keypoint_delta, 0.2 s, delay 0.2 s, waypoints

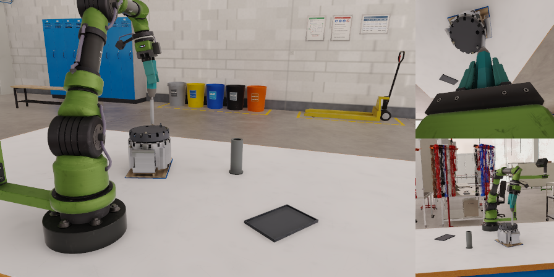R -183 90 1086, 20 98 -3, 3 2 100, 35. Camera 383, 0 26 97, 100 -1 0

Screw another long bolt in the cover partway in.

R495504498503501535501499465
